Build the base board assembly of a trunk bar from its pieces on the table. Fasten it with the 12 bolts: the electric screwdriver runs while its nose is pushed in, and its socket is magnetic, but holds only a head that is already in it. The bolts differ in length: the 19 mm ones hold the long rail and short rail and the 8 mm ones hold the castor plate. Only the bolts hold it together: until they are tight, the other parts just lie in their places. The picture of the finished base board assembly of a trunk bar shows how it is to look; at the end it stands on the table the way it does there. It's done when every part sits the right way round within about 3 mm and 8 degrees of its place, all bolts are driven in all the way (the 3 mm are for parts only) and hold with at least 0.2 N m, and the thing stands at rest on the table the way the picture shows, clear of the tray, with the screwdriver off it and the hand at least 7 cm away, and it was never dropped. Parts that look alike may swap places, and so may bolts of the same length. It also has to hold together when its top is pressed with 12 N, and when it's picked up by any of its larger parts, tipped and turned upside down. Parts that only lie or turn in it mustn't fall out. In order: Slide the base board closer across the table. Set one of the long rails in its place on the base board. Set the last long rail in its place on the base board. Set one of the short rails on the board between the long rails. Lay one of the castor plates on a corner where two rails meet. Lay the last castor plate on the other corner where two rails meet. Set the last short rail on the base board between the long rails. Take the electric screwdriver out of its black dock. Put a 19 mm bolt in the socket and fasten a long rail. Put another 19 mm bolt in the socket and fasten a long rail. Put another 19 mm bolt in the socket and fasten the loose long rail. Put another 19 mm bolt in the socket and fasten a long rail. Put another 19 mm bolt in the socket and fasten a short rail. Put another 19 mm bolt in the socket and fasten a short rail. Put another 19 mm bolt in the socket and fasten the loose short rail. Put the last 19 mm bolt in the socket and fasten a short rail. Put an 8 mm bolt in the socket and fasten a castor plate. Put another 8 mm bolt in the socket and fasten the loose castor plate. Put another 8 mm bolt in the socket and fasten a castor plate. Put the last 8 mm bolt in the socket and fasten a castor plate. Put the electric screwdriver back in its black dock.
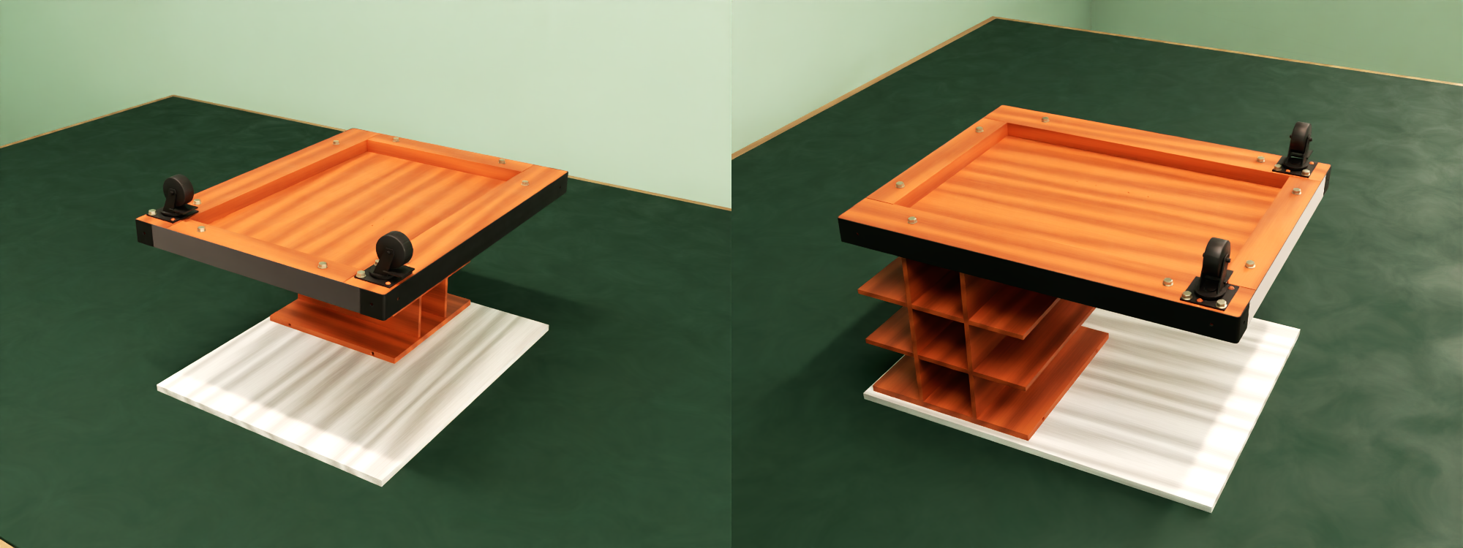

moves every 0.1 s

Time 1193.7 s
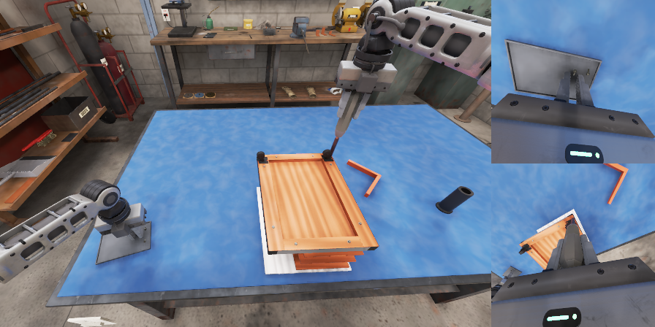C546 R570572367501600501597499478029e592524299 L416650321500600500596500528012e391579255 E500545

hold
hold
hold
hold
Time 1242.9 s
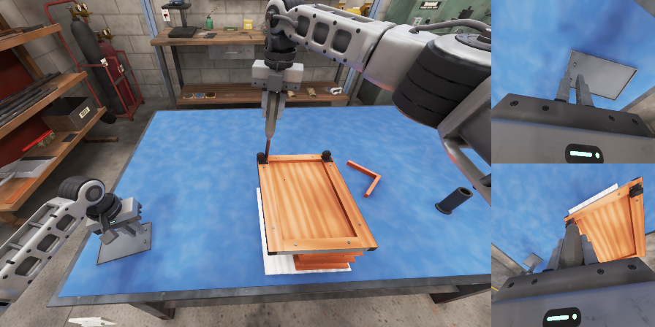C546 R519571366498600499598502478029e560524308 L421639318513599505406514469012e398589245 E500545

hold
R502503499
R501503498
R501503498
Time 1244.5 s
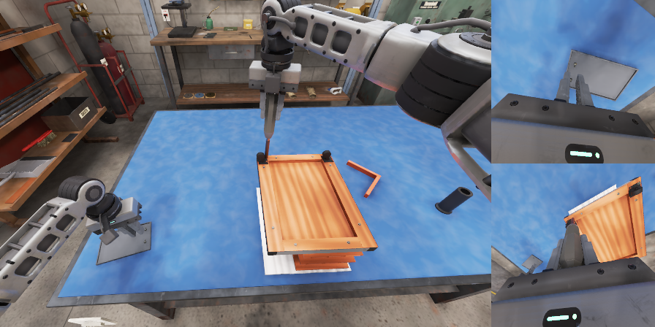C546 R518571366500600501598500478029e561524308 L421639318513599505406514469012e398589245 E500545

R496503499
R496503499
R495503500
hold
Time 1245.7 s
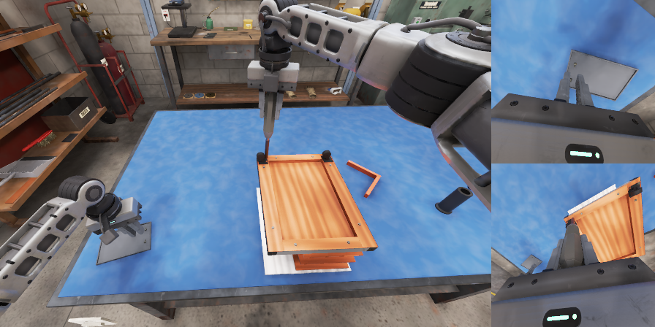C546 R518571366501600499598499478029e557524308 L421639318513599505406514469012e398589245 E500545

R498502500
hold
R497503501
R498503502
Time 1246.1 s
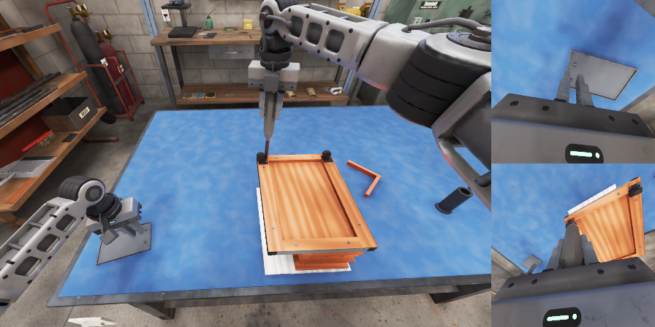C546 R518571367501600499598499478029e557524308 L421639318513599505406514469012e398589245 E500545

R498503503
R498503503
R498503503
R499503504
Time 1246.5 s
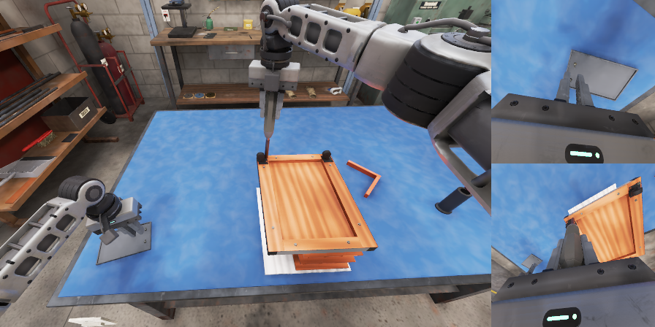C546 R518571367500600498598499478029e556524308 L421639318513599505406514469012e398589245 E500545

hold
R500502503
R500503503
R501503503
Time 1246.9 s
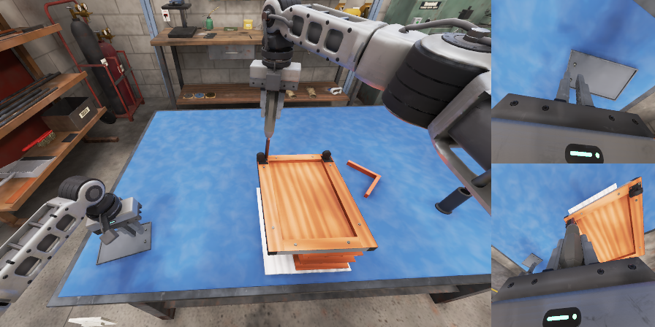C546 R518571367499600497598500478029e556524308 L421639318513599505406514469012e398589245 E500545

R501503503
R501502503
R502503503
R502503502
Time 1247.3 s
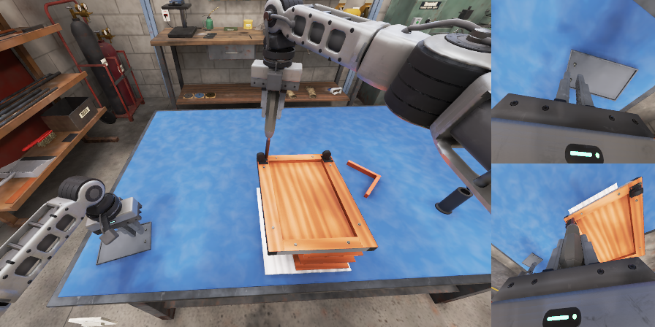C546 R519571367498600497598501478029e557524308 L421639318513599505406514469012e398589245 E500545

R503503501
hold
R503503502
R503503501
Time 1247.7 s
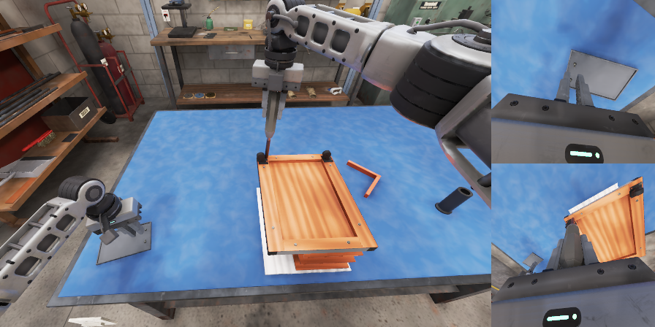C546 R519571367497600498598502478029e559524308 L421639318513599505406514469012e399589245 E500545

R503503500
R503503499
hold
R503503499
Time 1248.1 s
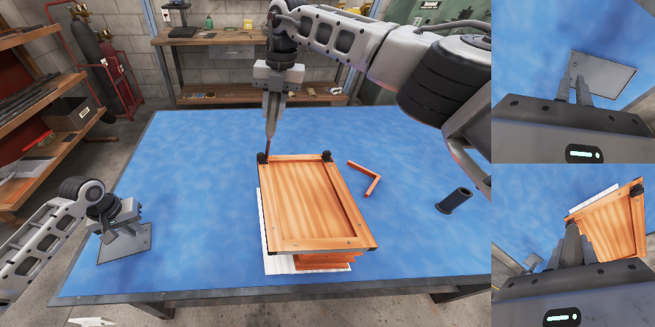C546 R520571366497600499598503478029e561524308 L421639318513599505406514469012e399589245 E500545

R502503498
hold
R502503498
R502503497
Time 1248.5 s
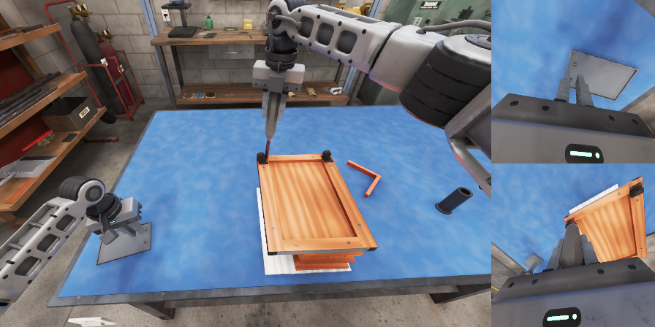C546 R519571366497600500598503478029e562524308 L421640318513599505406514469012e399589245 E500545

hold
R501503497
hold
R500503496
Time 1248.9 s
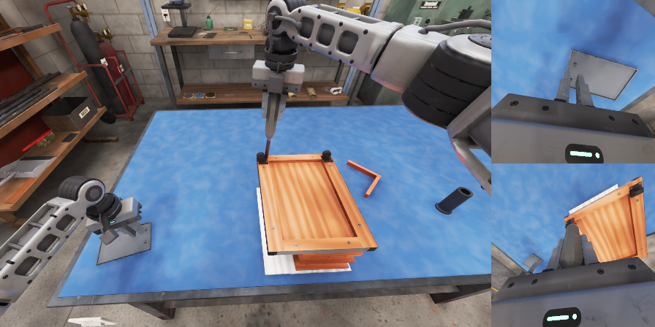C546 R519571366498600501598503478029e563524307 L421640318513599505406514469012e398589245 E500545

R500503496
R499503496
hold
hold
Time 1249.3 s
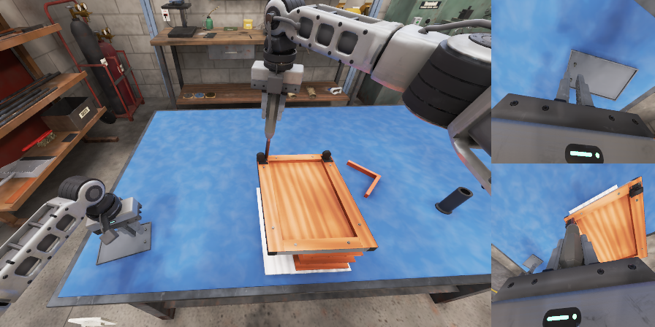C546 R519571365498600501598502478029e563524307 L421640318513599505406514469012e398589245 E500545

hold
hold
hold
hold
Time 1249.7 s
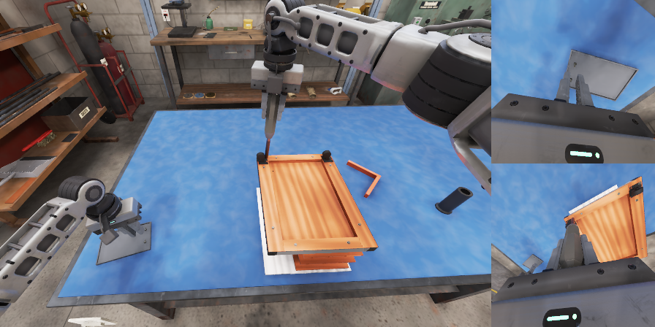C546 R519571365498600501598502478029e563524307 L421640318513599505406514469012e398589245 E500545

hold
hold
R500505497
R500506497
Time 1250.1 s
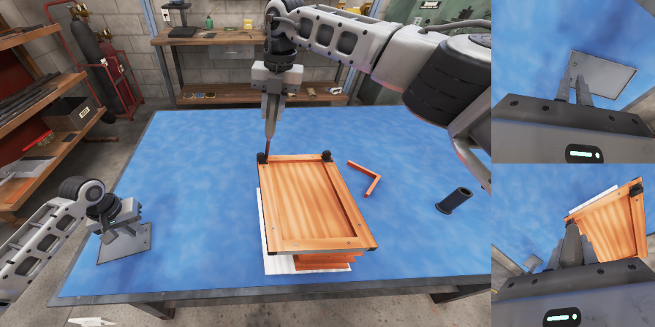C546 R519571365498600501598502478029e563524307 L421640318513599505406514469012e398589245 E500545

R499507497
R499507497
R500507497
R500507497
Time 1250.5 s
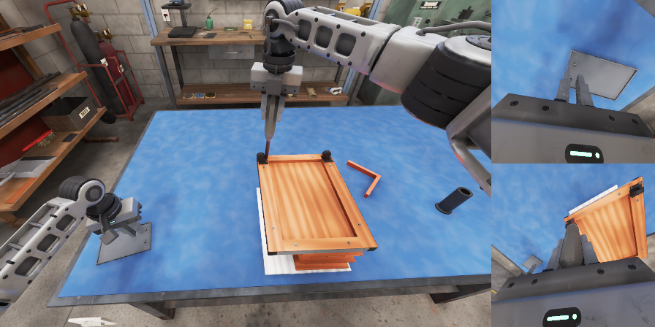C546 R519572365499600501598502478029e563524308 L421640318513599505406514469012e398589245 E500545

R500507497
hold
R500507497
hold
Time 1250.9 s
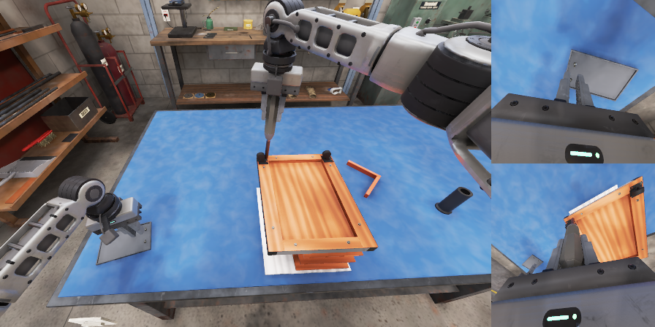C546 R519572365499600501598502478029e563524308 L421640318513599505406514469012e398589245 E500545

R500507497
hold
hold
R500507497
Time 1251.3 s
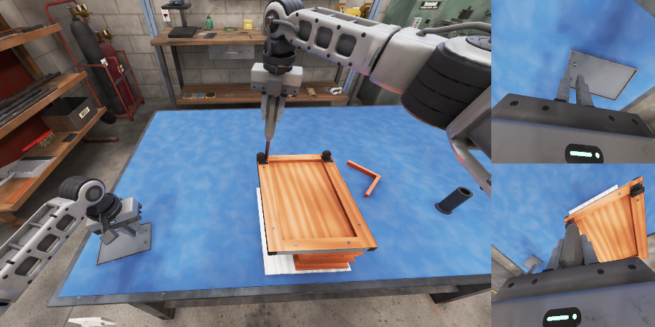C546 R519572365499600502598502478029e563524308 L421639318513599505406514469012e398589245 E500545

hold
hold
R500507497
hold
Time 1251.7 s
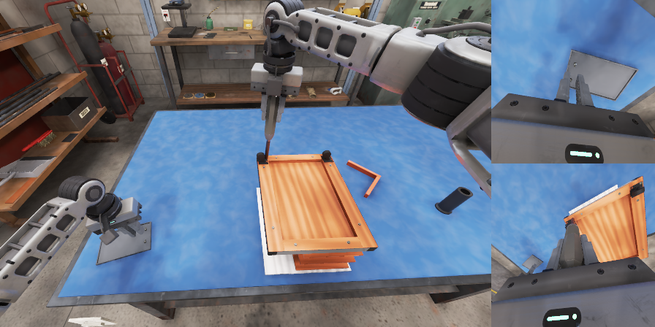C546 R519572365499600502598502478029e563525308 L421639318513599505406514469012e398589245 E500545

hold
hold
R500507497
hold
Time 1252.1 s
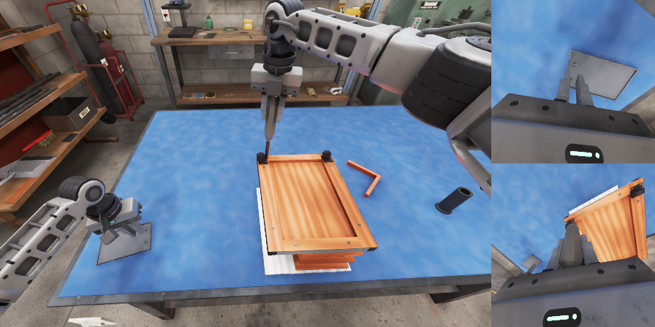C546 R519573365499600502598502479029e563525308 L421639318513599505406514469012e398589245 E500545

hold
hold
R500508497
hold
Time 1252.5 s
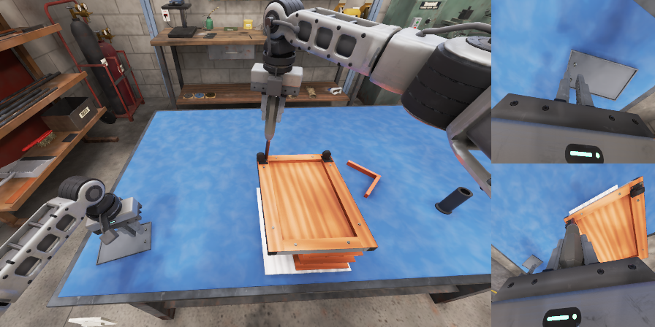C546 R519573365499600502598502478029e563525308 L421639318513599505406514469012e398589245 E500545

hold
hold
hold
hold
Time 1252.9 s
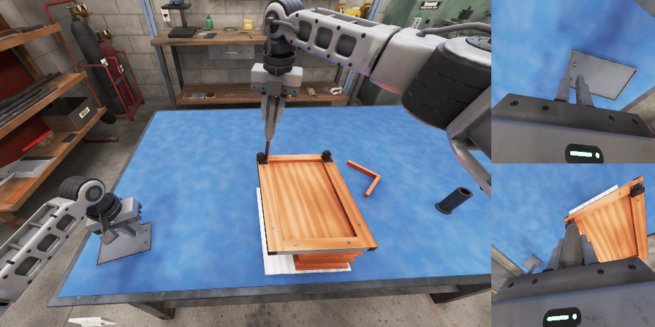C546 R519573365499600502598502478029e563525308 L421639318513599505406514469012e398589245 E500545

hold
hold
hold
hold
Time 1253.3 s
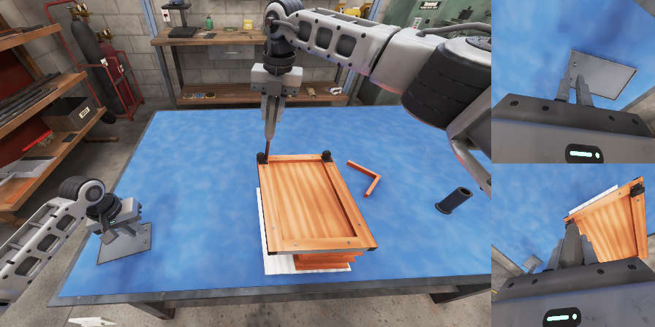C546 R519573365499600502598502478029e563525308 L421639318513599505406514469012e398589245 E500545

hold
hold
hold
hold
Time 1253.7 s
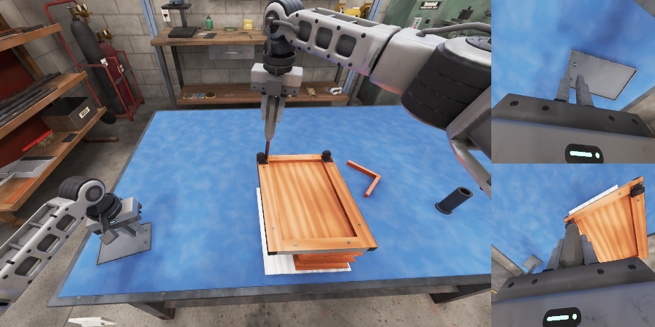C546 R519573365499600502598502478029e563525308 L421639318513599505406514469012e398589245 E500545

hold
hold
hold
hold
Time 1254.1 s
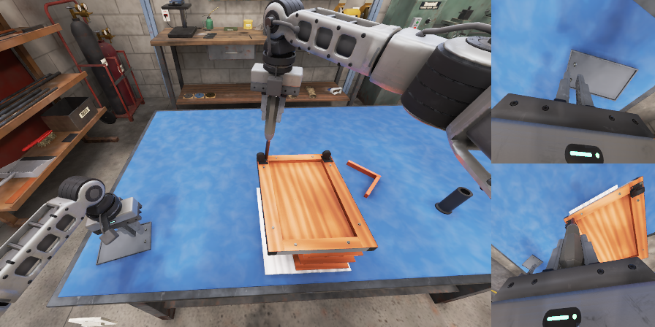C546 R519573365499600502598502478029e563525308 L421639318513599505406514469012e398589245 E500545

hold
hold
hold
hold
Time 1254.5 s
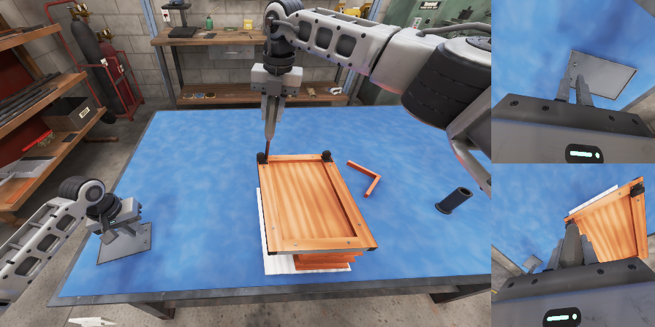C546 R519573365499600502598502478029e563525308 L421639318513599505406514469012e398589245 E500545

hold
hold
hold
hold
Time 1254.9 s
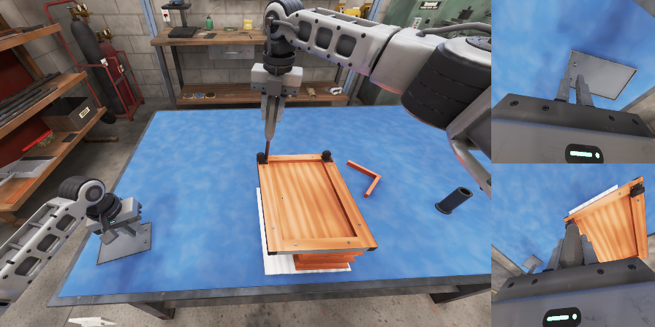C546 R519573365499600502598502478029e563525308 L421639318513599505406514469012e398589245 E500545

hold
hold
hold
hold
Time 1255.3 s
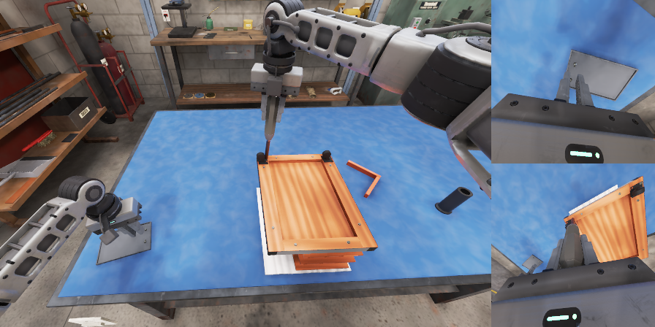C546 R519573365499600502598502478029e563525308 L421639318513599505406514469012e398589245 E500545

hold
hold
hold
hold
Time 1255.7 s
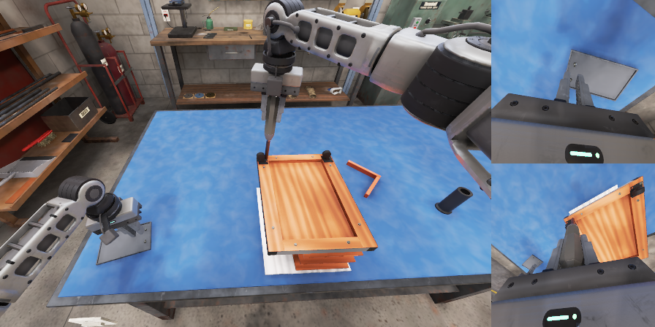C546 R519573365499600502598502478029e563525308 L421639318513599505406514469012e398589245 E500545

hold
hold
hold
hold
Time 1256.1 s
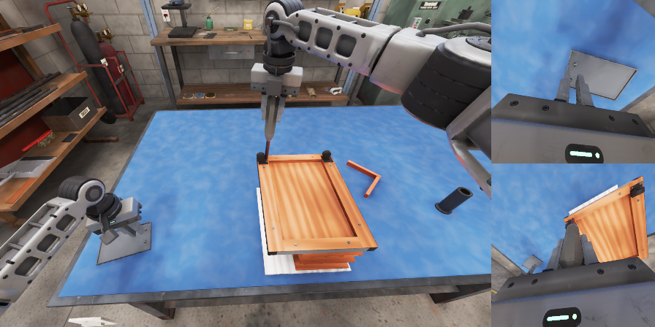C546 R519573365499600502598502478029e563525308 L421639318513599505406514469012e398589245 E500545

hold
hold
hold
hold
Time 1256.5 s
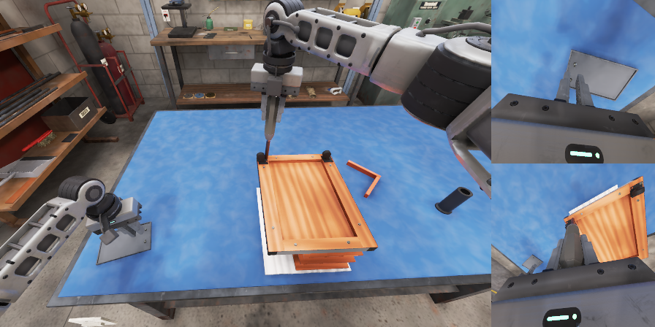C546 R519573365499600502598502478029e563525308 L421639318513599505406514469012e398589245 E500545

L500502501
L500509502
L501515502500501500500
L501517502
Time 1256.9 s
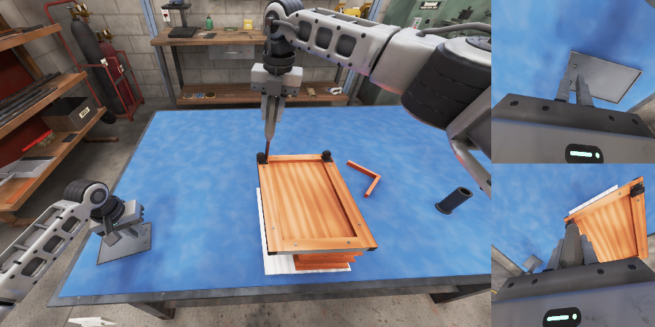C546 R519573365499600502598502478029e563525308 L422644319514599505406514470012e399589246 E500545

L500516502
L500513501500501500500
L501510500
L502509501
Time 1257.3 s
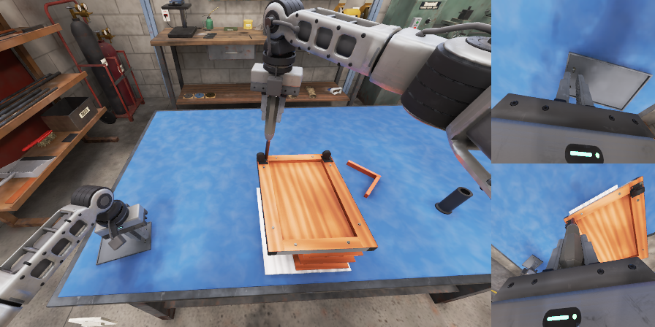C546 R519573365499600502598502478029e563525308 L422649319514599505405514471012e401590246 E500545

L501508500
L501505500
L501503500
hold
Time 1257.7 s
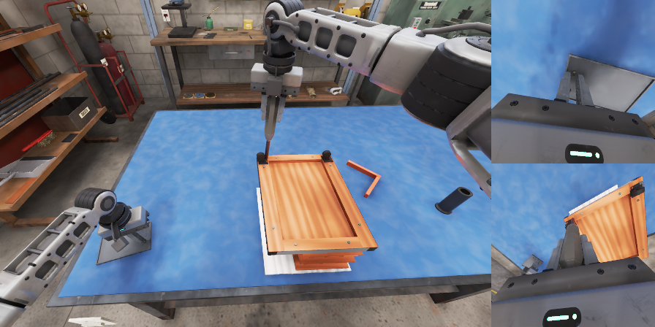C546 R519573365498600502598502478029e563525308 L422651319513599505405514471012e402591246 E500545

hold
hold
hold
hold
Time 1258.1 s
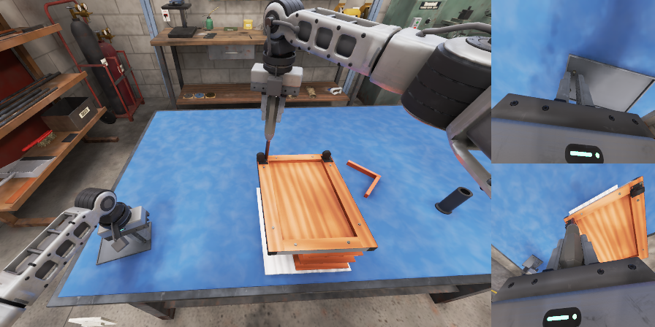C546 R519573365499600502598502478029e563525308 L422651319513599505405514471012e402591246 E500545

hold
hold
hold
hold
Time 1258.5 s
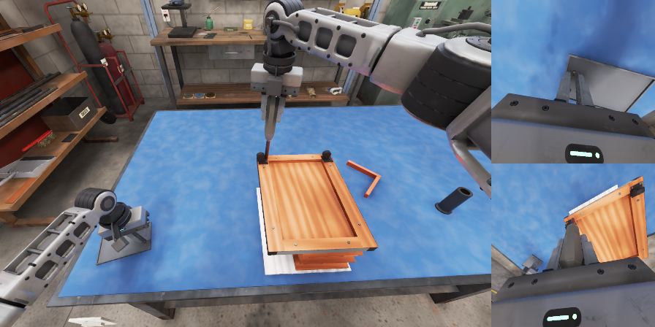C546 R519573365498600502598502478029e563525308 L422651319513599505405514471012e402591246 E500545

hold
hold
hold
hold
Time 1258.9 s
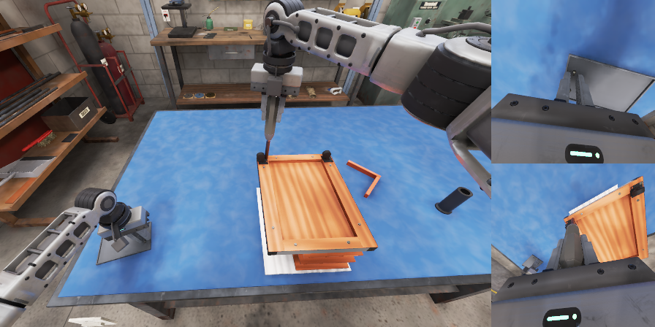C546 R519573365498600502598502478029e563525308 L422651319513599505405514471012e402591246 E500545

hold
hold
hold
L500501501499500500496
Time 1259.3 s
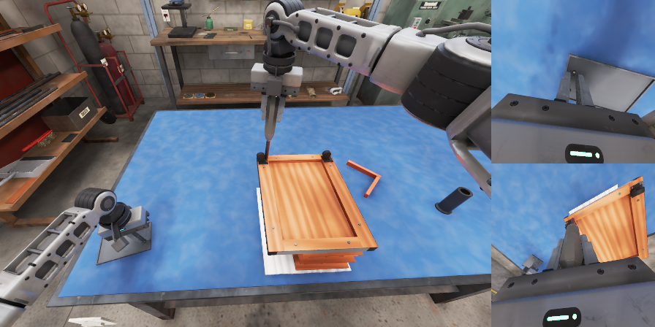C546 R519573365498600502598502478029e563525308 L422651319513599505405514471012e402591246 E500545

hold
L500501501500500500500
L499500499
L498500498
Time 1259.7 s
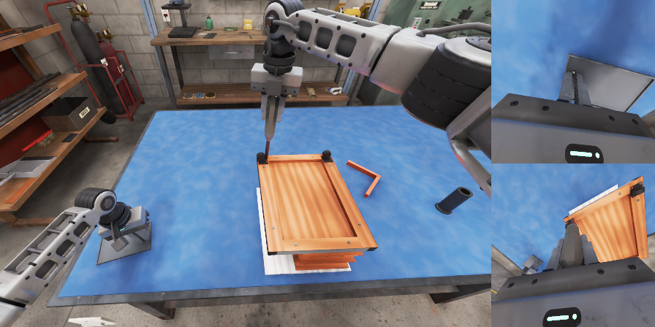C546 R519573365498600502598502478029e563525308 L422651319513599504405514471007e402591246 E500545

L498500498
hold
L500501500498500505503
L501502500496500512503
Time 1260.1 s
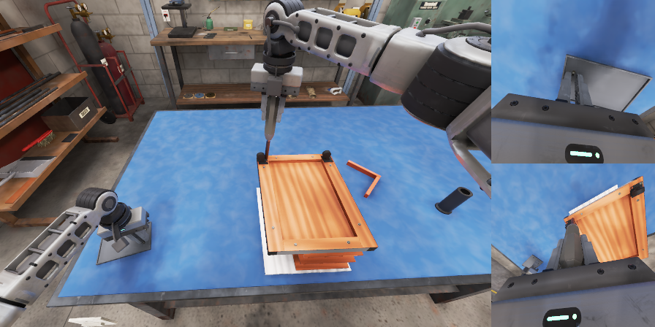C546 R519573365499600502598502478029e563525308 L422651318508600502405509470010e402591246 E500545

L502502501496500512500
L501502501
L500502501
L499502500500500500500
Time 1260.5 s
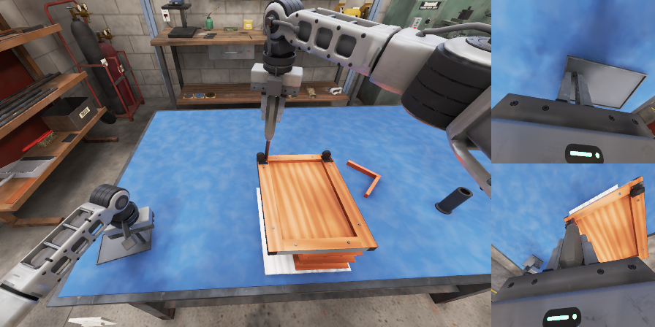C546 R519573365498600502598502478029e563525308 L422651319500600500405500470010e403591249 E500545

L499502500500500500503
L499502500500500500503
L500502501500500500496
hold
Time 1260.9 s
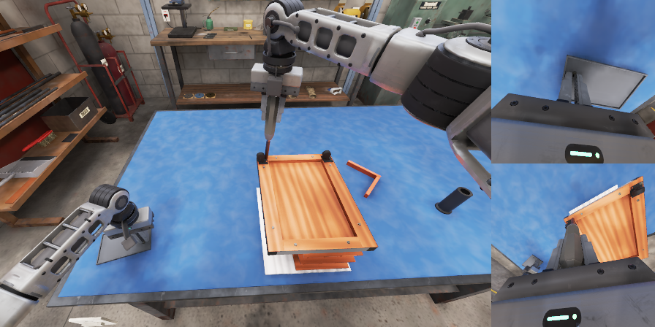C546 R519573365498600502598502478029e563525308 L422651319500600500405500470007e403591249 E500545

hold
hold
hold
hold
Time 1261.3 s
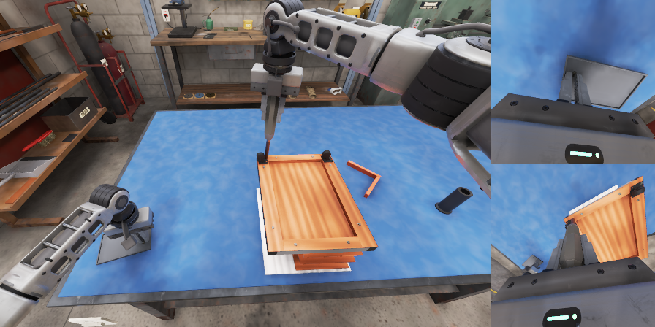C546 R519573365498600502598502478029e563525308 L422651319500600500405500470007e403591249 E500545

L500502500500500500503
L500502500500500500503
L501502501500500500503
hold
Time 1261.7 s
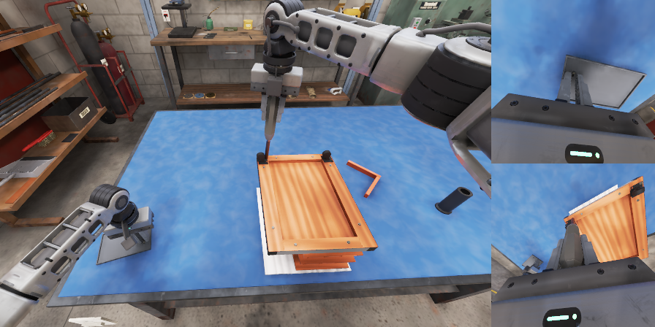C546 R519573365498600502598502478029e563525308 L422651319499600500405499470011e403591249 E500545

L502502501500500499497
hold
L500502500500500500497
hold
